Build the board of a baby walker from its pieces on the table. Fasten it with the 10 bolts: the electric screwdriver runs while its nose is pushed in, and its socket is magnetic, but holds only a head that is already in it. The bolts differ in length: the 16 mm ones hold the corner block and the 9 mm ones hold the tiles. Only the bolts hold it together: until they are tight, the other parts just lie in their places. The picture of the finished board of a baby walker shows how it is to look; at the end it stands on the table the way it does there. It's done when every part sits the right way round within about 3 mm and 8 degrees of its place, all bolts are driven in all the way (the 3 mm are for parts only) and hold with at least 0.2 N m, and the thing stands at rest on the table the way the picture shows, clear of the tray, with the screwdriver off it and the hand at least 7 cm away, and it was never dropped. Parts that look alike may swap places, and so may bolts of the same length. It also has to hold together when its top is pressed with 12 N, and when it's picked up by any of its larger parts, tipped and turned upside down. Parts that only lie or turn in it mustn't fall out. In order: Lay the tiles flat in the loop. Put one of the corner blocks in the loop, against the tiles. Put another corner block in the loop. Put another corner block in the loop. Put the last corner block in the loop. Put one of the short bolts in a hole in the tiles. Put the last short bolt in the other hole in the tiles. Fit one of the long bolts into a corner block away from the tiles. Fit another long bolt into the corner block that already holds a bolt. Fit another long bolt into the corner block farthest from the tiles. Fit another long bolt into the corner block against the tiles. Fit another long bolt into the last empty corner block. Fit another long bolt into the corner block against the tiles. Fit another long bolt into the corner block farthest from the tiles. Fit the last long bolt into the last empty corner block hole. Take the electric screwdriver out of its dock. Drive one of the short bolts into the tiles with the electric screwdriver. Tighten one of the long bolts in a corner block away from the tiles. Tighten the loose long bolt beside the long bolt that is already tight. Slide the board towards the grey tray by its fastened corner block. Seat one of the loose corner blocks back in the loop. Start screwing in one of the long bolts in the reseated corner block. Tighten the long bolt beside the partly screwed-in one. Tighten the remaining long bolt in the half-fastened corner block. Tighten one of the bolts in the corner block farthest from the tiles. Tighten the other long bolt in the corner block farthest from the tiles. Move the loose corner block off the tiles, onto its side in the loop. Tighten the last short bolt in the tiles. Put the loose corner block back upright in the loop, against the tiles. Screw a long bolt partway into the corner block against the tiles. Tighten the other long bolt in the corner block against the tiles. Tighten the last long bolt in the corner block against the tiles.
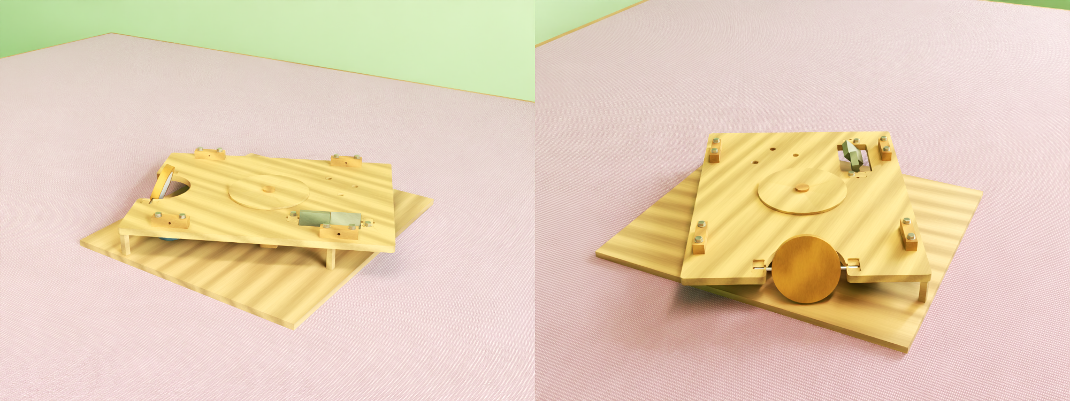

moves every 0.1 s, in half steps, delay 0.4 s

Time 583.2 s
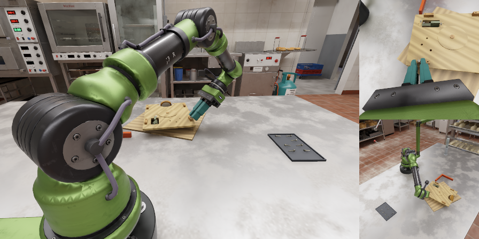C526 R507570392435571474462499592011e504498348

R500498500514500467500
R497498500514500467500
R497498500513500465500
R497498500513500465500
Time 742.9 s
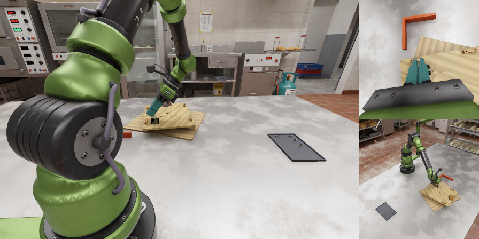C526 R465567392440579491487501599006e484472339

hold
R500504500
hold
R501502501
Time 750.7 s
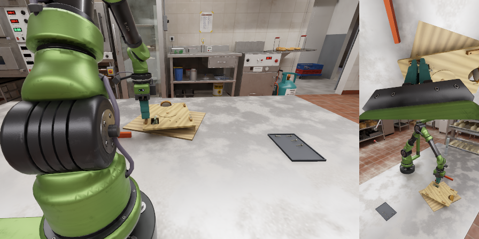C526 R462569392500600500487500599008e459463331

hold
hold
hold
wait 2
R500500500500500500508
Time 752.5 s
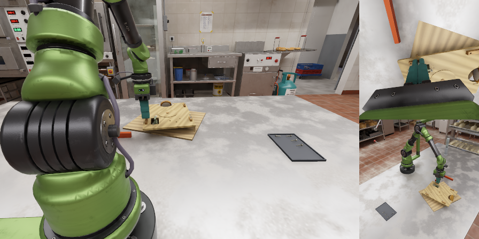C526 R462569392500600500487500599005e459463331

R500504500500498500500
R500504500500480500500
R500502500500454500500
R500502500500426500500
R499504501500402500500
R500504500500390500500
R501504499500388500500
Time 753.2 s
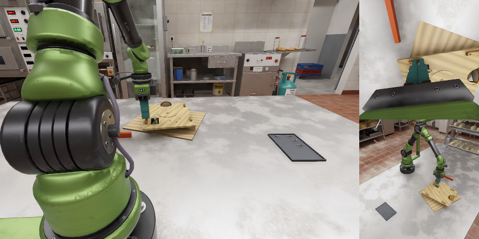C526 R462569392500600500482500598005e459463331

R500504497500388500500
R500504497499388499500
R500504497499386499500
R501502499499386501500
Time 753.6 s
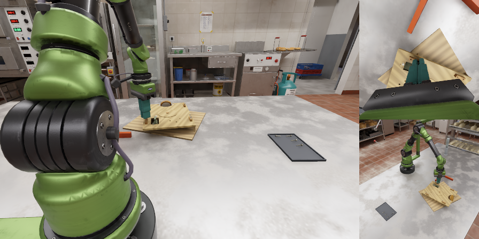C526 R462569392500600500426500567005e463463331

R501502499499388501500
R500504500500388500500
R499504501500388500500
R497502503500390500500
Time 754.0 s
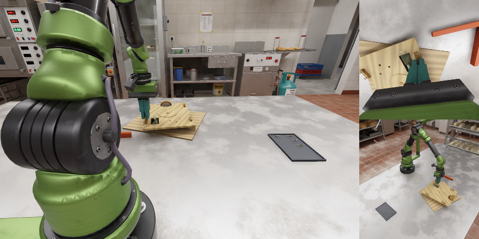C526 R462569392500600500400500491005e468463331

R497502503500408500500e527506503
R499502499500432500514
R499502499500462500507
hold
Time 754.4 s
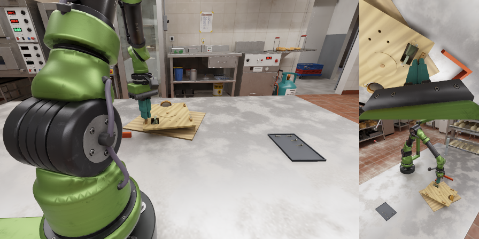C526 R462569392500600500439500421005e473464332

hold
R500500500500500500497
hold
R500500500500498500500
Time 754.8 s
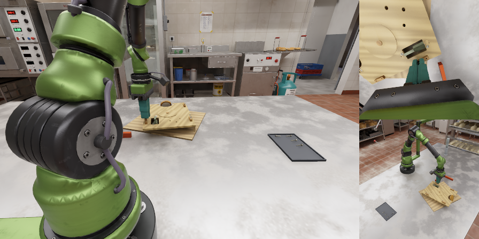C526 R462569392500600500486500401010e477464332

R500500500500482500497
R501498499500458500500
R501498499500430500500
R500500500500408500500
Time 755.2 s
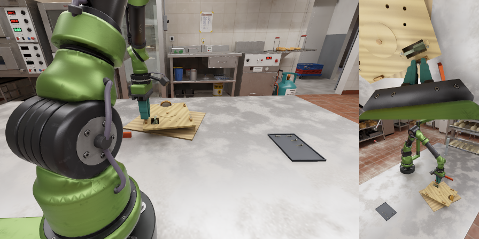C526 R462569392500600500487500401016e477465332

R500502500500396500500
R500500500500394500500
R500500500500394500500
R501500501500396500500
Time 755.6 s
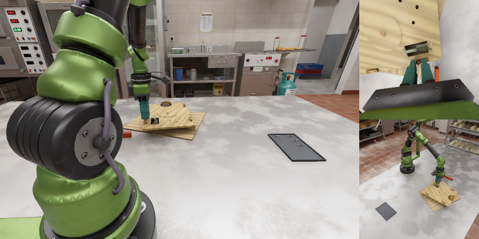C526 R462569392500600500517500401013e479465332

R501500501500412500500
R500500500500436500500
R499500499500464500500
hold
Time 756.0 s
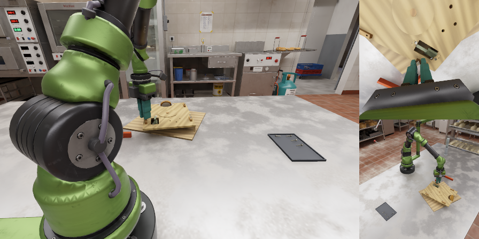C526 R462569392500600500581500441013e484467332

hold
hold
hold
hold
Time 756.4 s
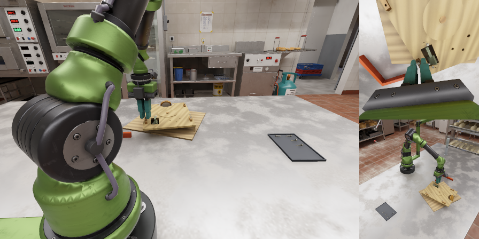C526 R462569392500600500599500486013e487468332

R500500503
hold
hold
hold
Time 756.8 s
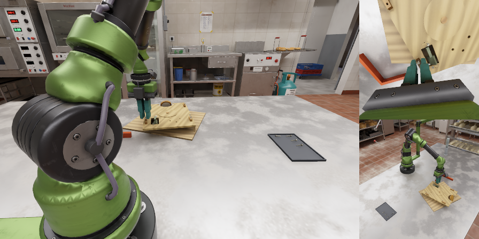C526 R462569392500600500599500487013e487468332

hold
hold
hold
R500498500500500500497
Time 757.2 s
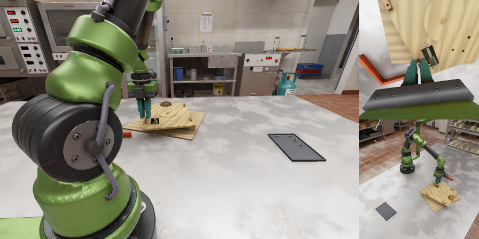C526 R462569392500600500599500487013e487468333

R500498500500500500508
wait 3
R500500500500500500497
hold
hold
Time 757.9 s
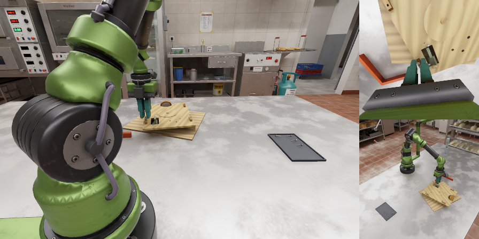C526 R462569392500600500599500487013e487468332

R500500500500500500508
R500500500500500500497
hold
hold
R500502500500500500497
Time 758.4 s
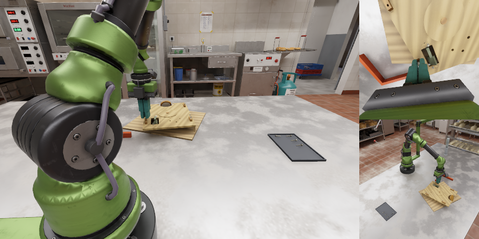C526 R462569392500600500599500487006e487468332

hold
hold
hold
R500500500500500500508
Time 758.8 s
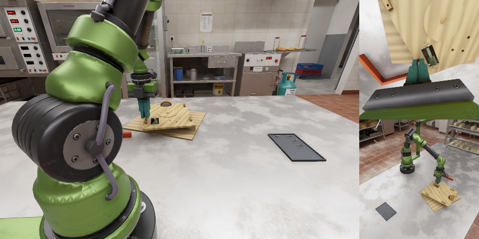C526 R462569392500600500599500487005e487468332

hold
hold
hold
hold
hold
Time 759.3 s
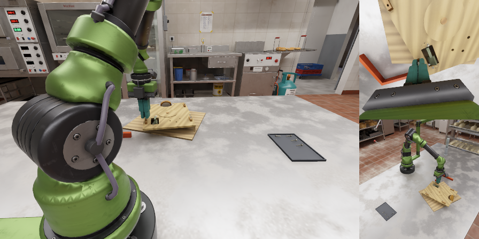C526 R462569392500600500599500487006e487468332

hold
hold
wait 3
R500502500
R500504500
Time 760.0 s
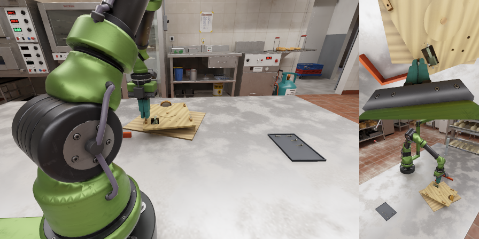C526 R462569392500600500599500487006e487468332

R501504499500512500500
R501504499500534500500
R501502499500562500500
R501502499500590500500
R501502499500608500500
